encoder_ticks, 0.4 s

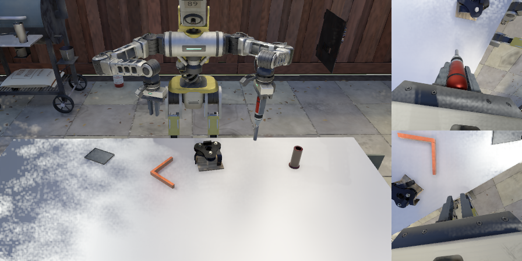R joints 86 43 -77 103 -90 101 79, 442 -180 970, 0 -1 -100, -35 -94 1, 18. L joints 98 38 -80 71 -89 106 -53, 536 259 1043, -1 0 -100, -100 -7 1, 34. Torso joints 384. Base. Camera 1594 -27 1685, -82 2 -58, 2 100 1
3027,2542,1170,3219,1019,3192,2951,18,3161,2485,1132,2850,1036,3250,1441,34,384,0,0,2048

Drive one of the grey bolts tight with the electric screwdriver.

3024,2543,1169,3221,1016,3189,2951,18,3163,2388,1113,2916,1069,3221,1628,24,387,0,0,2048
